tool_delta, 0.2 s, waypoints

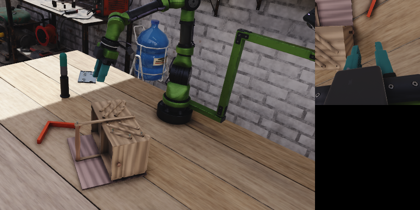R -174 477 1030, -25 96 -12, -56 -4 83, 29. Camera 708, 6 49 87, 99 -12 0

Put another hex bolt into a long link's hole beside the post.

R493549519498499505500
